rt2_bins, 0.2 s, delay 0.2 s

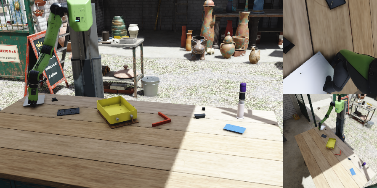R 448 -382 784, -54 -43 -73, 76 12 -64, 22, tips 17 21 106, 16 74 108, 6 43 74, -10 40 66. Base. Camera 2491 176 1590, -92 11 -37, 13 99 -3

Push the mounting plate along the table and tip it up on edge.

0 127 128 129 128 128 128 200 128 128 128 128 128 128 128 128 128 128 128 128 128 128 128
